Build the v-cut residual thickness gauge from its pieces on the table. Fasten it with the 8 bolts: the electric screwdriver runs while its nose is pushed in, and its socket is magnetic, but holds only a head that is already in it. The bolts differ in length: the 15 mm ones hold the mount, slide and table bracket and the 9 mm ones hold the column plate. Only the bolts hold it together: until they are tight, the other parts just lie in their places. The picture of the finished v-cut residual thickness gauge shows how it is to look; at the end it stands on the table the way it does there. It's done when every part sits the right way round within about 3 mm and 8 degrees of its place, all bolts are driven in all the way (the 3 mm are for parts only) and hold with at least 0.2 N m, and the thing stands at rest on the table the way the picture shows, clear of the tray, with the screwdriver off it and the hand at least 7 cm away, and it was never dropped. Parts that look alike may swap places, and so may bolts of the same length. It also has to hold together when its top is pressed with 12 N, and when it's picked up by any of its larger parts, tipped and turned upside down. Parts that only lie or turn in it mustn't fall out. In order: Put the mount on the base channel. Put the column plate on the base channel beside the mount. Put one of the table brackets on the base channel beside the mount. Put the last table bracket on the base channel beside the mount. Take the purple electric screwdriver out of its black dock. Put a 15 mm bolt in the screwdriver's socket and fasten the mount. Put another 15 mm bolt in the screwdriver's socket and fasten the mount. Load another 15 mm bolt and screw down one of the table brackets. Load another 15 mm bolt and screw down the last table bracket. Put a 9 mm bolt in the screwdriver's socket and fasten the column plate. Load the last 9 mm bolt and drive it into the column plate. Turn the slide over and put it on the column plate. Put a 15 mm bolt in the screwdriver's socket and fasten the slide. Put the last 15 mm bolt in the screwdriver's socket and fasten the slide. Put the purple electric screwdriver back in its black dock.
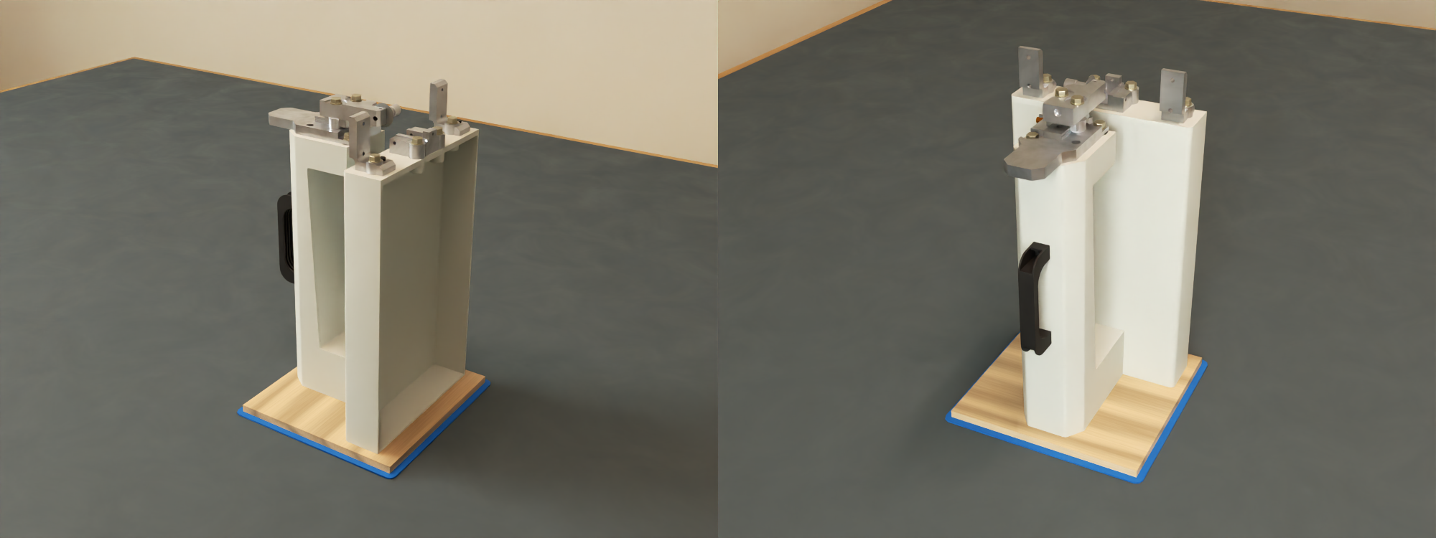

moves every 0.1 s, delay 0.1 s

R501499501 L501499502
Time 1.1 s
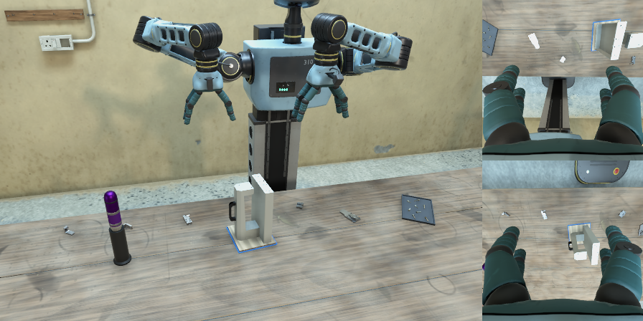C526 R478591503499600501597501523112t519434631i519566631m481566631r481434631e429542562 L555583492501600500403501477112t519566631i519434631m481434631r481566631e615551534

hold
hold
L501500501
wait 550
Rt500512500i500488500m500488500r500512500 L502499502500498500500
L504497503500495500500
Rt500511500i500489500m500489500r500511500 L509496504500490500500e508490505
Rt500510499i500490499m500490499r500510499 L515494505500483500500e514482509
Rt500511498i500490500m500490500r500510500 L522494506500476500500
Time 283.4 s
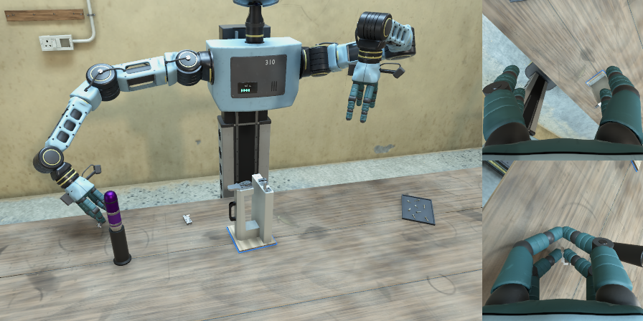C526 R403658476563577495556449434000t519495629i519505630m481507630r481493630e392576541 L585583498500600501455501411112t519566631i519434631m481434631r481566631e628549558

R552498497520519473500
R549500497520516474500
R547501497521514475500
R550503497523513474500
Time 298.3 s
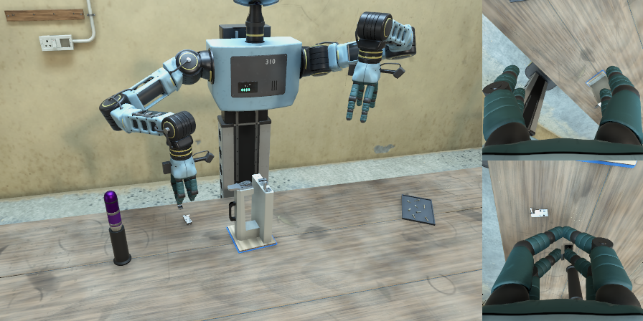C526 R462640475500600501548501412000t519495630i519505630m481507631r481493631e406595526 L585583498500600501455501411112t519566631i519434631m481434631r481566631e628548559

R537463511501462500500e517481471
R540466511501462500500e519475469
R543469511501462500500e523474469
R546473512501462500500e527472469
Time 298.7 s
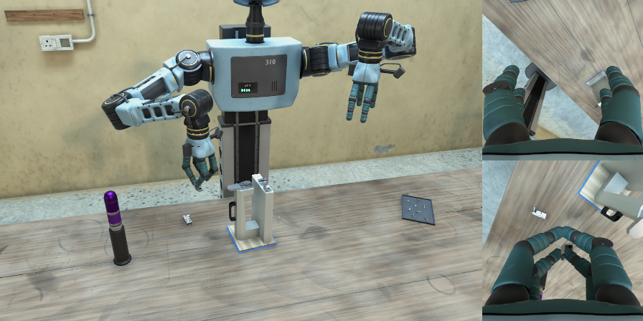C526 R474627478499600501582501443000t519495630i519505630m481507631r481493631e412590517 L585583498500600501455501411112t519566631i519434631m481434631r481566631e628549559

R549476513501462500500e530470470
R550481514500462500500e533472473
R550484513500462500500e536476476
R546491513500465500500e535480480
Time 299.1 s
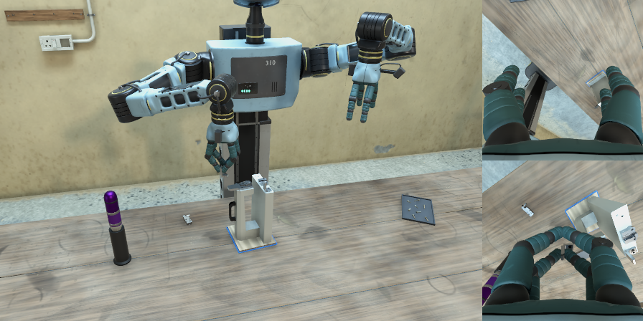C526 R491618482498600501599502485000t519495630i519505630m481507631r481493631e422580506 L585583498500600501455501411112t519566631i519434631m481434631r481566631e628549558

R542498512501468499500
R532504510500475499500
R523508508500482499500
R513509506500489499500
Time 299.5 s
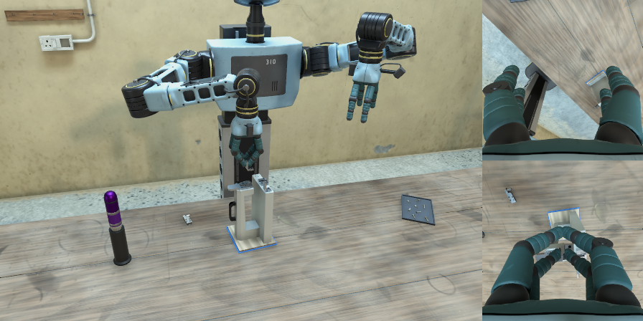C526 R506617486497600501597502524000t519495630i519505630m481507631r481493631e433576500 L585583498500600501455501411112t519566631i519434631m481434631r481566631e628548559

R506509504
R501507503
R499505502
hold
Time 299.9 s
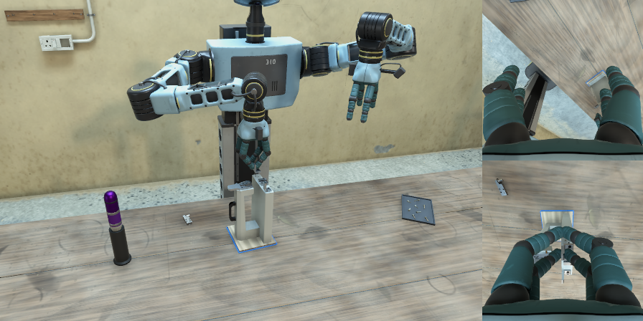C526 R509620487498600501594502534000t519495630i519505630m481507631r481493631e436577500 L585583498500600501455501411112t519566631i519434631m481434631r481566631e628548559

hold
hold
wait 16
R500501501
R499502501
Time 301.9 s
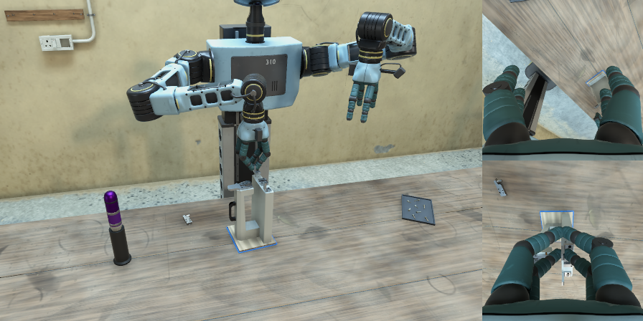C526 R509621487498600501594502533000t519495630i519505630m481507631r481493631e436577500 L585583498500600501455501411112t519566631i519434631m481434631r481566631e628548559

R499504501
R499506501
R499506501499499499500
R499505501
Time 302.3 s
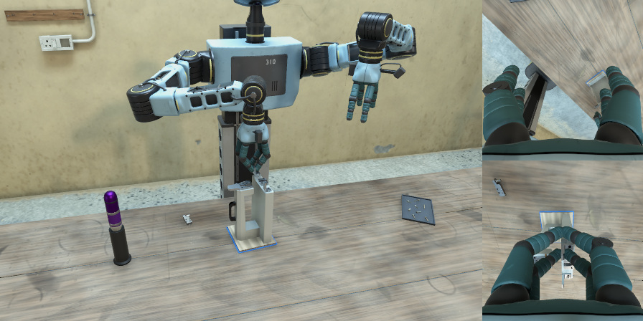C526 R509622487498600501594501533000t519495630i519505630m481507631r481493631e436578500 L585583498500600501455501411112t519566631i519434631m481434631r481566631e628548559

R499503501
R499502501500500500500
hold
R500501501
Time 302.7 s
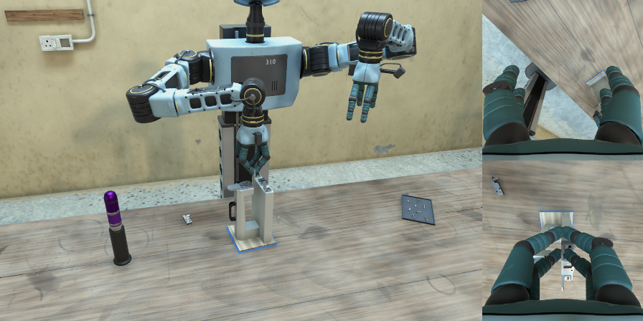C526 R509623487499600500594501534000t519495630i519505630m481507631r481493631e435579500 L585583498500600501455501411112t519566631i519434631m481434631r481566631e628548559

hold
hold
Ri500472480
Rt500517490
hold
